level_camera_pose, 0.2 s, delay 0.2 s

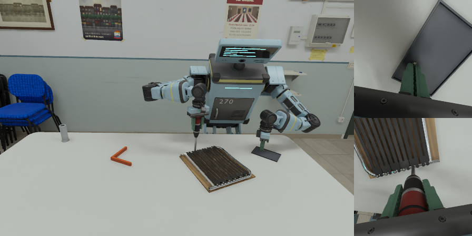R 122 477 1025, 0 100 1, -92 0 -40, 37. L 532 639 1082, -1 100 -1, -34 -1 -94, 2. Base. Camera 654, 1 38 92, 100 -2 0
R530619506500600501408500460037 L633660521499600499466499406002 B500500500

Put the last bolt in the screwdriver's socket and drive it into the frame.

R530620506500600501408500460027 L633660521499600499466499406003
